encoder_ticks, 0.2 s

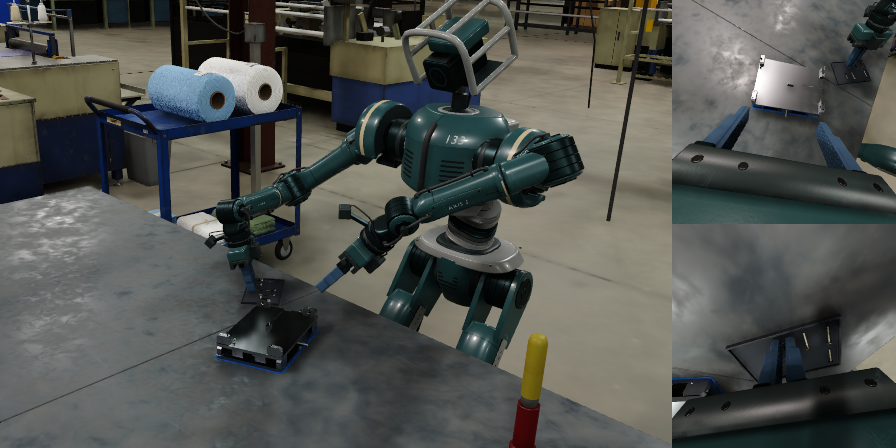R joints 25 48 -26 92 -114 100 73, 413 -331 17, -16 20 -97, -79 -61 1, 7. L joints -65 144 51 100 132 -26 -35, 518 60 208, 24 -62 -74, -94 -35 0, 90. Torso joints 374. Base. Camera 1496 991 816, -68 -65 -34, -70 72 3
2330,2591,1751,3092,754,3189,2880,7,1307,3686,2630,3189,3552,1756,1653,90,374,0,0,2048

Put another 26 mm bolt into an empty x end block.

2330,2590,1750,3090,753,3188,2879,0,1307,3687,2630,3188,3552,1755,1653,90,374,0,0,2048
